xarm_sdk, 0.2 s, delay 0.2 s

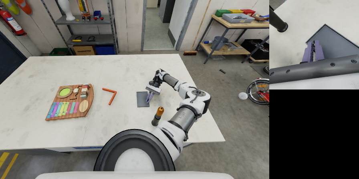R 655 -106 33, -63 41 -66, 55 84 0, 8. Base. Head 0 52. Camera 245 0 695, 62 0 -79, 0 -100 0
arm.set_servo_cartesian([654.9, -105.6, 32.6, -179.7, -49.0, 146.6])
arm.set_gripper_position(58)
base.move(0.0, 0.0, 0.0)
head.move(0.0, 52.0)

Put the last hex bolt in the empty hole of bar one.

arm.set_servo_cartesian([654.0, -107.3, 103.4, -179.8, -49.0, 146.7])
base.move(0.0, 0.2, 0.0)
head.move(-0.1, 52.0)
